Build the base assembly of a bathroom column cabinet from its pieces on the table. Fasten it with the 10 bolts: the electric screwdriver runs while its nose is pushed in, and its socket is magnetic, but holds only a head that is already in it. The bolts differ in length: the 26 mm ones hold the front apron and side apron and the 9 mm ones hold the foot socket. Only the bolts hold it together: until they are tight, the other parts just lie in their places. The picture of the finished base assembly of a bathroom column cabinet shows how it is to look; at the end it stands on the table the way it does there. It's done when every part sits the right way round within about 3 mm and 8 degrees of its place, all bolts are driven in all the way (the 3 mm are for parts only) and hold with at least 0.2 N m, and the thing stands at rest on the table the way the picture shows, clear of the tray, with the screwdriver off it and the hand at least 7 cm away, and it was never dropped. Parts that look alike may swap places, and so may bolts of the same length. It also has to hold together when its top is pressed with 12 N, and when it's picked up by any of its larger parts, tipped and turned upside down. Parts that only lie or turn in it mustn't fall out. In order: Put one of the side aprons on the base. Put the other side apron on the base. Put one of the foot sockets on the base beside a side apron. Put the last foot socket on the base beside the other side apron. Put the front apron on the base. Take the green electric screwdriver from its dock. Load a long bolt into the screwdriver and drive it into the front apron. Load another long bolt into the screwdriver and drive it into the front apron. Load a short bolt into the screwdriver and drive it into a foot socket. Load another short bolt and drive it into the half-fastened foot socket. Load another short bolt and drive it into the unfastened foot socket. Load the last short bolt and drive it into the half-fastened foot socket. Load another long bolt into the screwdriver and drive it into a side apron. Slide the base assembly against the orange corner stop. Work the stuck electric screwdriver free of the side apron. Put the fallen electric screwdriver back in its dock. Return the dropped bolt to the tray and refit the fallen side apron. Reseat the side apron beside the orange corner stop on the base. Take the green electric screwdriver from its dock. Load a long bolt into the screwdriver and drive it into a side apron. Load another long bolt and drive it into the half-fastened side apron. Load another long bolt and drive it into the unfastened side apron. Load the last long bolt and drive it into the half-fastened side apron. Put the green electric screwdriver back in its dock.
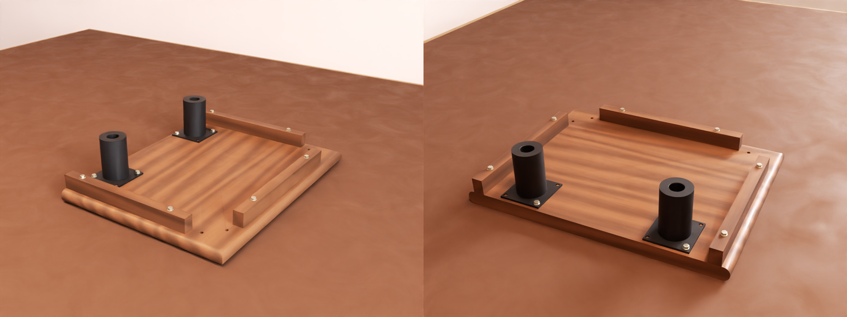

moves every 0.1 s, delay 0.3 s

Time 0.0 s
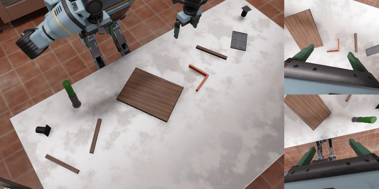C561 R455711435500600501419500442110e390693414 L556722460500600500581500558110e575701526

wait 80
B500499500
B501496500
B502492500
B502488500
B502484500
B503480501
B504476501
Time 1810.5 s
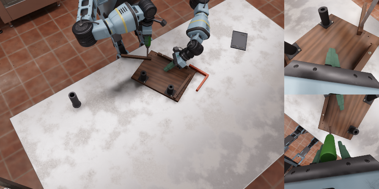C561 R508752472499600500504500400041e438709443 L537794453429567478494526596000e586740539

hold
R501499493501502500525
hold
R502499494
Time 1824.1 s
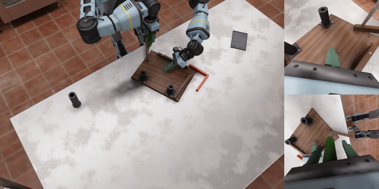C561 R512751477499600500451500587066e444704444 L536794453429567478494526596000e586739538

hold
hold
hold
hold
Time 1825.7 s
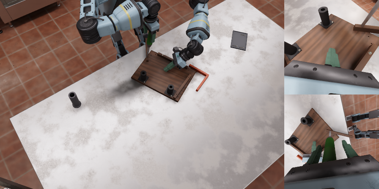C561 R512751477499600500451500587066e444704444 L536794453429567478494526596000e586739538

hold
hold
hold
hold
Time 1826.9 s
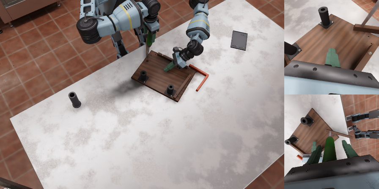C561 R512751477499600500451500587066e444704444 L536794453429567478494526596000e586739538

hold
hold
hold
R500501498500500500474
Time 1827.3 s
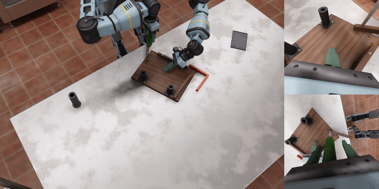C561 R512751477499600500451500587066e444704444 L536794453429567478494526596000e586739538

R500501494
R500502492501500500500
R500502494
R500501497500498500500
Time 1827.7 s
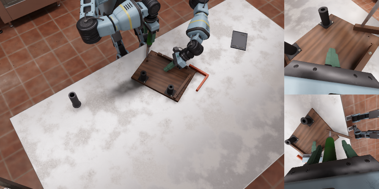C561 R512751477499600500451500587051e443704444 L536794453429567478494526596000e586739538

R500500499500491500500e500496500
R499501501500485500500
R498501501500482501500
R498500500500482500500
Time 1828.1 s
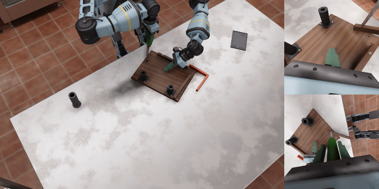C561 R512751475499600500448500586040e442704444 L536794453429567478495526596000e586740539

R498502500501482500500
R499502500501482500500
R498502500500482501500
R497502500500482501500
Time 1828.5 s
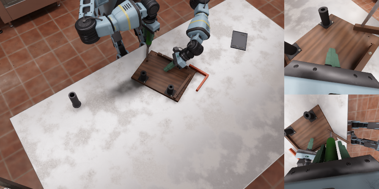C561 R511751476500600500428500569040e441704443 L536794453429567478494526596000e587740539

R497502500501482500500
R497502500501482500500
R496502500501482501500e497499500
R496501499501481501500
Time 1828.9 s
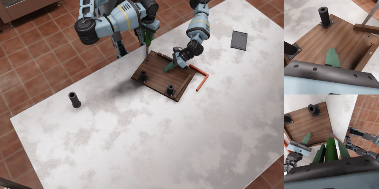C561 R510751476500600500411500546041e441706443 L536794453429567478494526596000e587740539

R496501499500481501500
R496501498500482501500
R496501497501482501500
R495500497501482501500
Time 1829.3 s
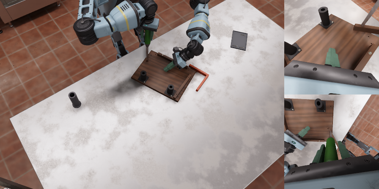C561 R509751476500600500402500520041e440706443 L536794453429567478494526596000e587740539

R495500497500482501500
R497499497500482501500
R497499497500482502500
R497500496500482501500e498497500
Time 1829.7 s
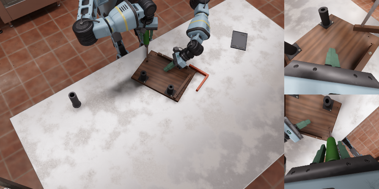C561 R508751475501600500400501492041e438707443 L536794453429567478494526596000e587740539

R497500495500482501500
R496500495500482502500
R497500495500482501500
R497500495500482501500
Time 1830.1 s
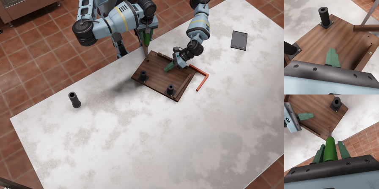C561 R508751475501600500406501465041e438707443 L536794453429567477494527596000e587740539

R497499495500483501500
R497499495500483501500
R497499494500482501500
R499500495500482501500
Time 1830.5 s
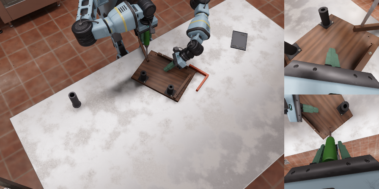C561 R508751474501600500420501440042e438708443 L536794453429567477494527596000e587740539

R500500495500482501500
R500500495500482501500e498498501
R500500494500482500500 Le493502499
R501501493500482500500
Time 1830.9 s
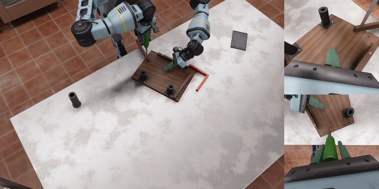C561 R508751473500600501439501420041e437709443 L536794453429567477494527596000e587740539

R501502495500483501500e500500499
R501500494500483501500
R501501495500482500500
R501501495499482500500
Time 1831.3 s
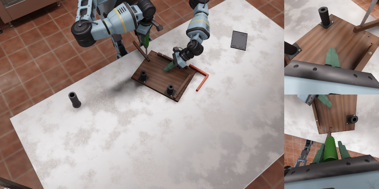C561 R508751472500600501464501407041e437709443 L536794453429567477494527596000e586740539

R501501495499482500500
R502501495500485500500
R502501495500492500500
hold
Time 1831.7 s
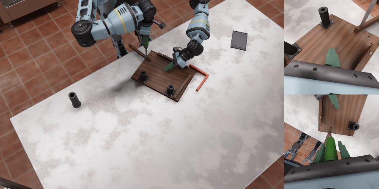C561 R508751472500600501491501400041e437709443 L536794453429567477494527596000e586740539

hold
hold
hold
hold
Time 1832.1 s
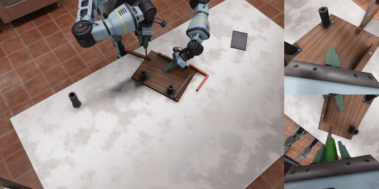C561 R509751471500600502502502400041e437710443 L536794453429567477494527596000e586740539

hold
hold
hold
hold
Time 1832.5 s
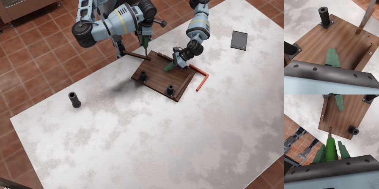C561 R509751471500600502502502400041e437710443 L536794453429567477494527596000e586740539

hold
hold
hold
hold
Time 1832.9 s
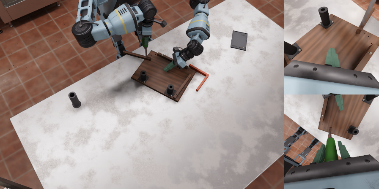C561 R509751471500600502502502400041e437710443 L536794453429567477494527596000e586740539

hold
hold
hold
hold
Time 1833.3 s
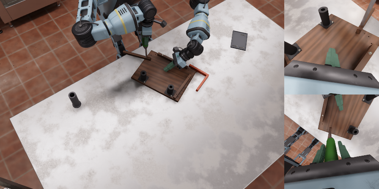C561 R509751471500600502502502400041e437710443 L536794453429567477494527596000e586740539

hold
hold
hold
hold
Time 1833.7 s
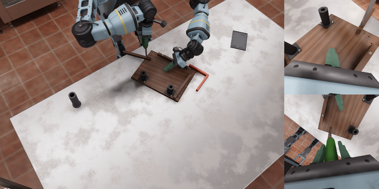C561 R509751471500600502502502400041e437710443 L536794453429567477494527596000e586740539

hold
hold
hold
hold
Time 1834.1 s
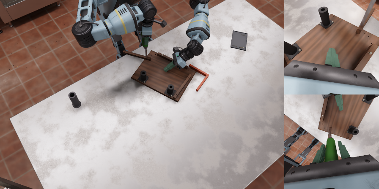C561 R509751471500600502502502400041e437710443 L536794453429567477494527596000e586740539

hold
hold
hold
hold
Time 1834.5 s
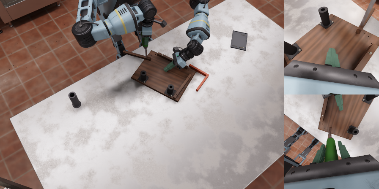C561 R509751471500600502502502400041e437710443 L536794453429567477494527596000e586740539

hold
hold
hold
hold
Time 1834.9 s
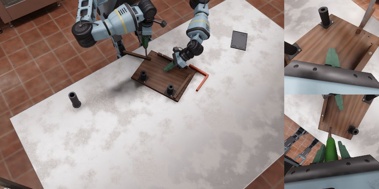C561 R509751471500600502502502400041e437710443 L536794453429567477494527596000e586740539

hold
hold
hold
hold
